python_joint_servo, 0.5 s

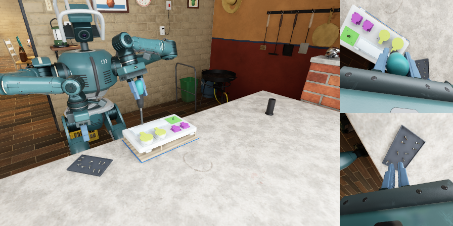R joints 104 39 -100 104 -80 86 -21, 448 -150 123, 1 0 -100, 100 -10 1, 9. L joints 110 22 -85 93 -91 102 -90, 494 76 261, 32 13 -94, 35 -94 -1, 35. Torso joints 274. Base. Camera 1164 -247 530, -74 51 -43, 57 82 -1
right.servo_j([1.811, 0.685, -1.743, 1.816, -1.399, 1.507, -0.364])
right.gripper.move(0.009)
left.servo_j([1.922, 0.384, -1.488, 1.624, -1.590, 1.777, -1.573])
left.gripper.move(0.035)
torso.move(0.274)
base.move(0.000, 0.000, 0.000)

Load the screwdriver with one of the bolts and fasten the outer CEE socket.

right.servo_j([1.811, 0.683, -1.743, 1.816, -1.399, 1.508, -0.362])
left.servo_j([1.923, 0.386, -1.486, 1.625, -1.589, 1.777, -1.574])
left.gripper.move(0.000)
base.move(0.000, -0.034, 0.000)
